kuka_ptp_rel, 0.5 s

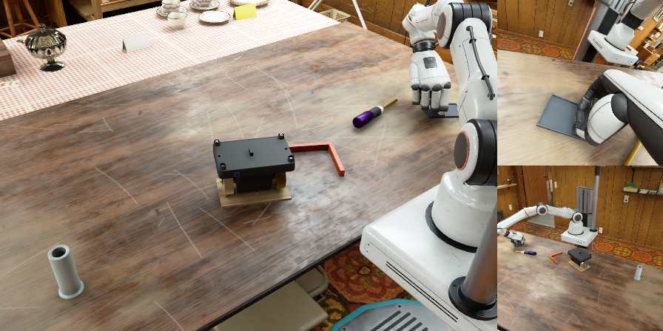R joints 41 66 48 -64 140 128, 449 -430 0, -20 -8 -98, -76 64 10, 0, tips 25 57 153, 27 76 155, 9 61 97, -14 57 87, -30 57 78. Torso joints 428. Camera -271 785 766, 66 -46 -60, -58 -82 0

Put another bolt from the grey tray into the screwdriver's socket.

PTP_REL {A1 0.01, A2 0.26, A3 -0.18, A4 0.09, A5 -0.15, A6 0.11}
SET_thumb({thumb_x 0.0, thumb_y 1.4, thumb_z -0.3})
SET_index({index_x 0.4, index_y -1.4, index_z 0.0})
SET_middle({middle_x 0.2, middle_y 1.3, middle_z -5.7})
SET_ring({ring_x -0.2, ring_y 1.5, ring_z -5.3})
SET_little({little_x -1.1, little_y 1.8, little_z -5.0})
